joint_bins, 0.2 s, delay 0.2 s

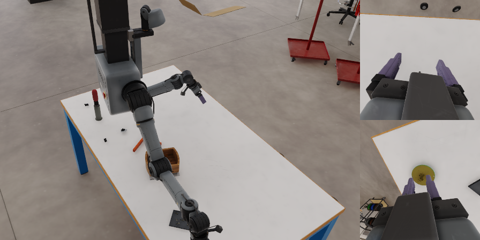R joints 5 35 82 64 0 -88 88, 115 -865 849, 3 -20 -98, -16 97 -20, 32. L joints 11 -2 -8 101 -1 -83 9, 580 164 886, 49 -8 -87, -2 -100 8, 94. Torso joints 442. Base. Camera -298 -1534 2277, 30 71 -64, 93 -37 3

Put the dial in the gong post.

128 129 128 138 128 117 128 87 132 128 133 135 104 117 147 255 112 128 128 128
